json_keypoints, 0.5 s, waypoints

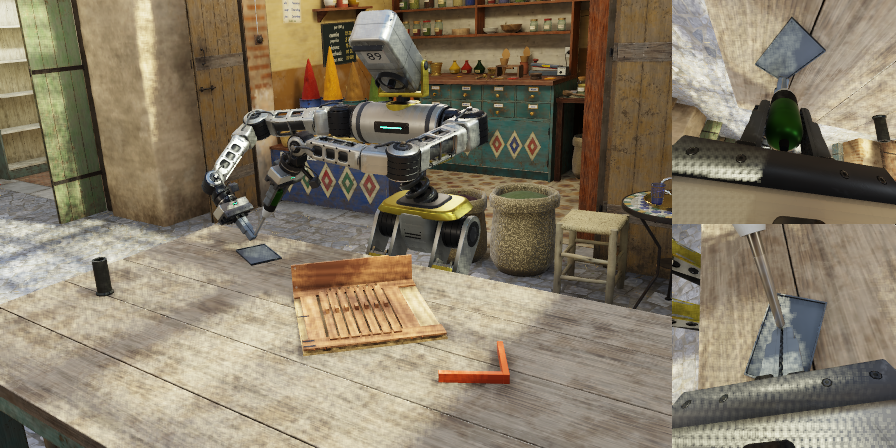R 393 -331 62, 0 70 -71, 100 -1 0, 2. L 392 -228 188, 0 -59 -81, 100 0 0, 35. Base. Camera 1705 1019 677, -75 -59 -30, -60 80 -6
{"right": {"points": [392.1, -415.4, 147.4, 381.7, -331.2, 61.8, 403.4, -331.4, 61.8]}, "left": {"points": [391.9, -157.5, 285.1, 419.9, -228.1, 188.2, 364.6, -228.2, 188.0]}, "base": [0.0, 0.0, 0.000]}

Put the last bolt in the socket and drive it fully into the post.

{"right": {"points": [392.2, -414.6, 148.6, 382.6, -330.1, 63.3, 402.6, -330.1, 63.4]}, "left": {"points": [390.4, -155.5, 282.3, 413.9, -226.3, 185.6, 368.3, -226.5, 185.4]}, "base": [0.0, 0.1, 0.000]}
